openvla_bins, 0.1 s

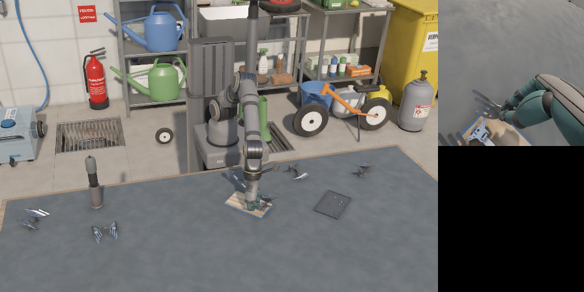R 137 217 1646, 27 66 70, -41 74 -54, 0, tips 12 31 104, 17 42 105, 3 44 104. Base. Camera 1843, 1 -86 -52

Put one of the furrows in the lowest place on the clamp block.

127 127 129 130 130 126 0 128 128 128 128 128 128 128 128 128 128 128 128
